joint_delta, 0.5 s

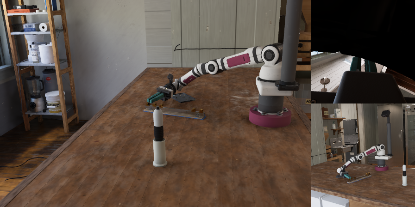R joints 35 101 23 42 116 8, 547 -95 50, 44 89 -9, -89 43 -16, 6. Camera 206 1356 516, 20 -93 -31, -98 -20 -4

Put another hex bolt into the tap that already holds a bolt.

R499506491501499503499
